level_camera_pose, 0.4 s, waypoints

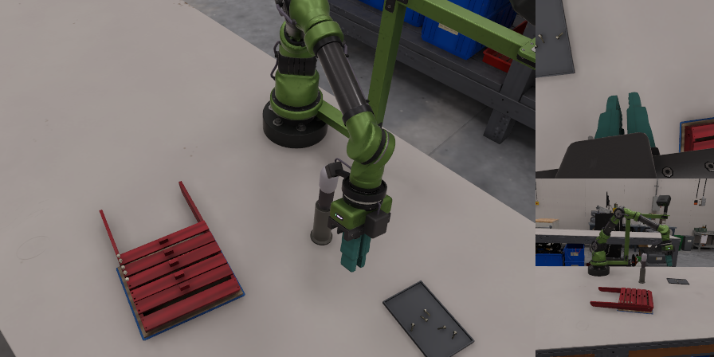R 143 749 513, -4 96 -28, -81 -20 -56, 11. Camera 910, 0 73 68, 100 0 0
R536687378496596472419480444011

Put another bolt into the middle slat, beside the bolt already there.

R571708376506593464422482440011
